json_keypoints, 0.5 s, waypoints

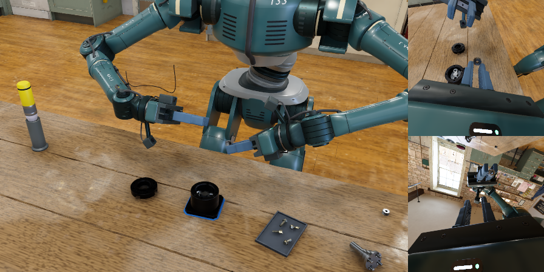R 405 -35 201, 0 100 0, -87 0 -50, 24. L 388 44 133, 0 -88 -47, -95 15 -29, 13. Base. Camera 1140 262 676, -78 -31 -55, -37 93 1
{"right": {"points": [404.6, -155.2, 200.5, 423.8, -35.3, 211.7, 385.7, -35.2, 189.7]}, "left": {"points": [388.1, 149.7, 189.5, 372.5, 46.2, 128.5, 403.7, 41.2, 138.0]}, "base": [0.0, 0.0, 0.000]}

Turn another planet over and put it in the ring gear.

{"left": {"points": [410.3, 151.3, 180.7, 398.0, 32.9, 160.4, 422.9, 31.4, 173.1]}, "base": [-0.2, 0.2, 0.000]}
